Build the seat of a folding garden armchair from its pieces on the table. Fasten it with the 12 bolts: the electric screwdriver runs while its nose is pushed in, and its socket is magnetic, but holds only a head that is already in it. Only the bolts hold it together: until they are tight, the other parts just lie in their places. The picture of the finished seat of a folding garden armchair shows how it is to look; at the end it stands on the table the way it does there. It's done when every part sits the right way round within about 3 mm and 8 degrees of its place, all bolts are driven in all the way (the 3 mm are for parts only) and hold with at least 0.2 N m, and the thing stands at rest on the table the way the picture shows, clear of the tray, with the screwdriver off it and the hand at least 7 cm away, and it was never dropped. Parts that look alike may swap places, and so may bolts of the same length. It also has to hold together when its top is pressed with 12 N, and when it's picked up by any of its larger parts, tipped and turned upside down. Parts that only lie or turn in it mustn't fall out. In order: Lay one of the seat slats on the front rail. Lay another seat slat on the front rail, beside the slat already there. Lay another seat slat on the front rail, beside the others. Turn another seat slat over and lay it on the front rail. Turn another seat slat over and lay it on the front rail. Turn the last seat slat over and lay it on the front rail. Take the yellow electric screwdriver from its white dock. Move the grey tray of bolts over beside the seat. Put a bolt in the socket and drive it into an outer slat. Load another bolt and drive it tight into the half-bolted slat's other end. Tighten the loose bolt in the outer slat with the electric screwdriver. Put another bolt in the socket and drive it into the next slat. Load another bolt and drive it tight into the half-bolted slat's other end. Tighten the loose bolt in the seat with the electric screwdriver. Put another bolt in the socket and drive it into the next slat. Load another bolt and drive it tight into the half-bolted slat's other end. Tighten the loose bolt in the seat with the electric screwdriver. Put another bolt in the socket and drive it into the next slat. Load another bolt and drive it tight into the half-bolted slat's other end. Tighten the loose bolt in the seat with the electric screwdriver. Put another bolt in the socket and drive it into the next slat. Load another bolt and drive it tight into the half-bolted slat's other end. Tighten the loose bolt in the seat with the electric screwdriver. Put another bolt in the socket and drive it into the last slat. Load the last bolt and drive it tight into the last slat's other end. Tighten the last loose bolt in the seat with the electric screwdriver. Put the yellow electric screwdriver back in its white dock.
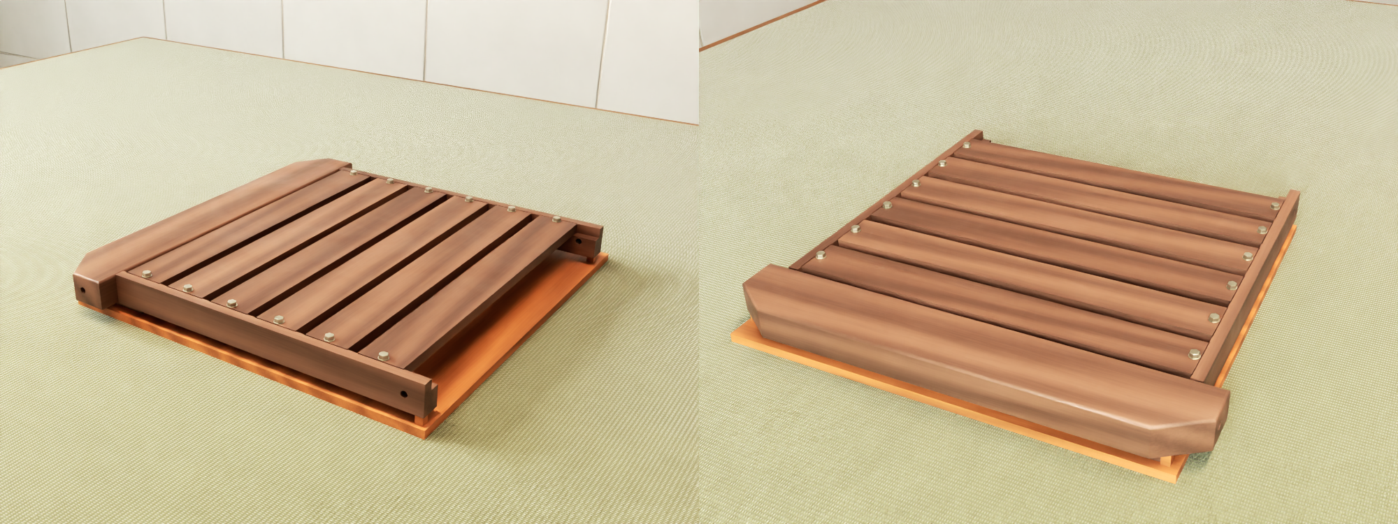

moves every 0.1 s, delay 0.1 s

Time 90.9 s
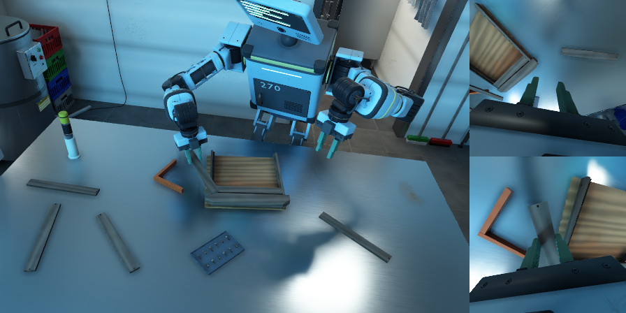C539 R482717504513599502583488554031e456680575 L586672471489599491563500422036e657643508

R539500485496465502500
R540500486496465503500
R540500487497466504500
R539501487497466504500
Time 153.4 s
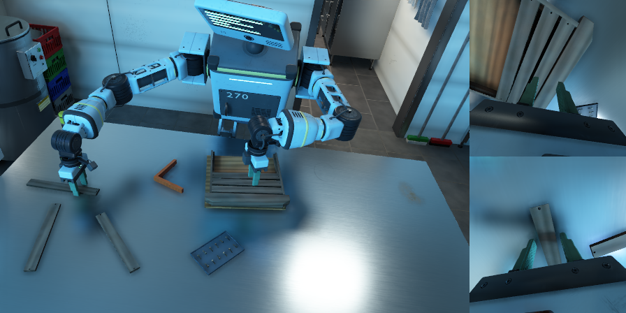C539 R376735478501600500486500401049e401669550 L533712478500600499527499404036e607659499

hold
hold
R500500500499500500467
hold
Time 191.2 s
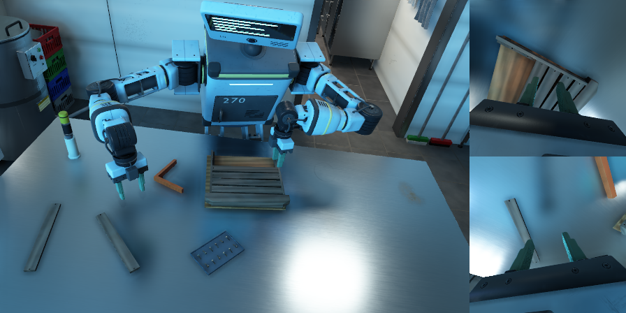C539 R429707446504600497579499562057e396660519 L558713505500600500528500404036e633665519

R458528505501499502500
R459530505501500502500
R460530506502500501500
R461529507502500501500
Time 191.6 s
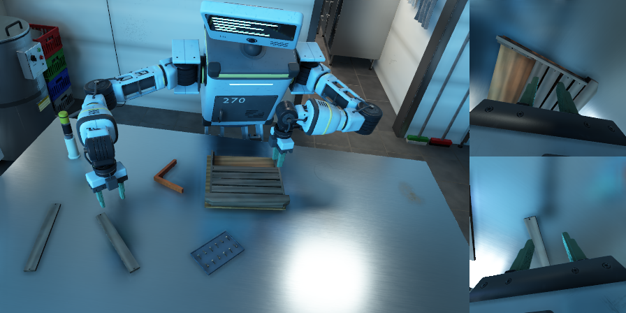C539 R412720449502600499578499563057e392662525 L558713505500600499528500404036e633665519

R466525506501500501500
R474519505
R484511503500500501500
R494505501
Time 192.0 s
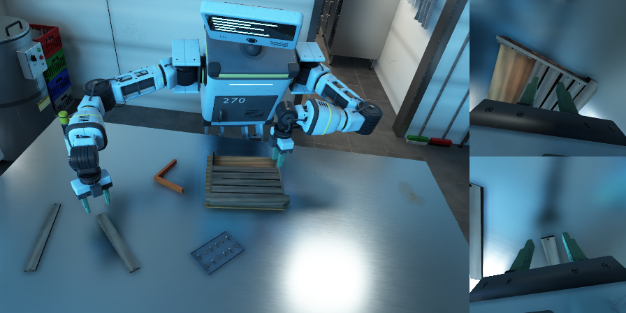C539 R400729451501600500578500563057e391664527 L557712505500600499528500404036e633665519

hold
hold
hold
hold
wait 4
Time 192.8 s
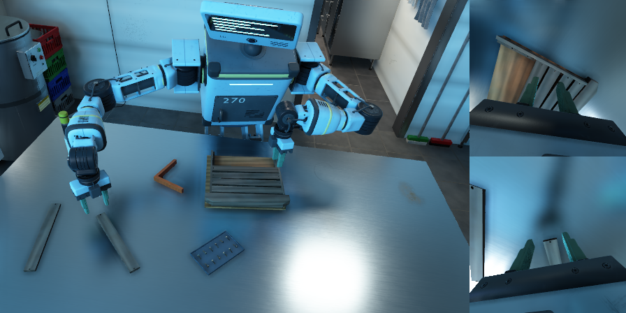C539 R400729451500600500578500563057e391664527 L558713505500600500528500404036e633665519

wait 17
R503501496500500500492
R509503489e507500488
R516505482
R521507476
R521508476
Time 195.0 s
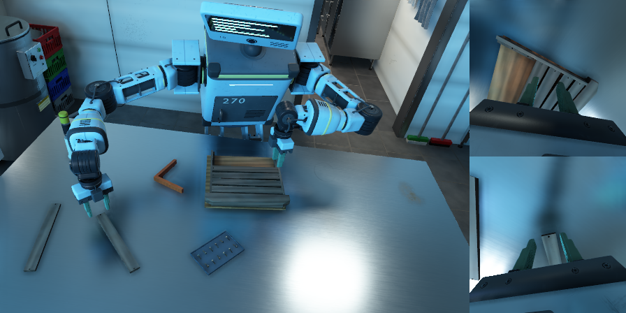C539 R405730446500600500578500563049e396665520 L558713505500600500528500404036e633665518

R518508479
R513507485
R509507489
R505506493
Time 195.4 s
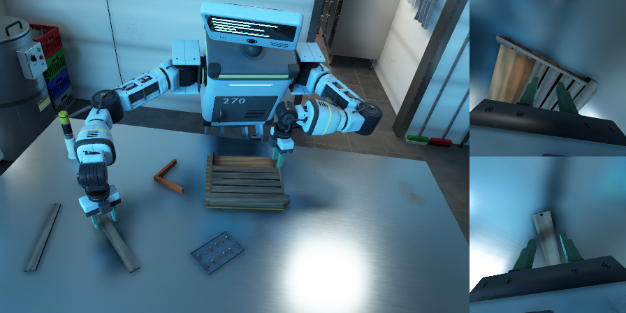C539 R412734437500600500578500563049e402668513 L558713505500600499528500404036e633665518

R503505496
R501503498
hold
hold
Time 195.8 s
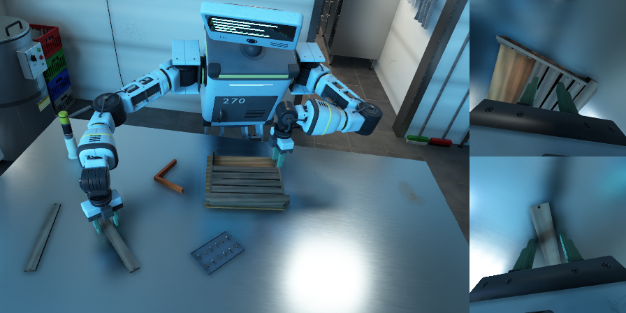C539 R413736436500600500578500563049e404669512 L557713505500600500528500404036e633665518

R501500500500500500467
hold
R500500500
hold
